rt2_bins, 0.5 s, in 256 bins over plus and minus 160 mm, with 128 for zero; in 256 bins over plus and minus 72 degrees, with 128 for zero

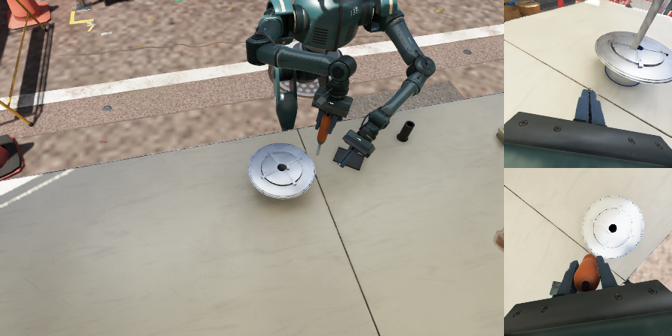R 579 -205 1076, 17 -15 -97, -63 -78 0, 32. L 595 -101 863, 41 -74 -54, -90 -43 -11, 2. Base. Camera 1240 -597 1914, -55 13 -83, 22 97 0

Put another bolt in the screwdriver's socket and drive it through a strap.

0 153 174 103 127 127 98 254 137 115 105 96 122 133 254 128 128 128
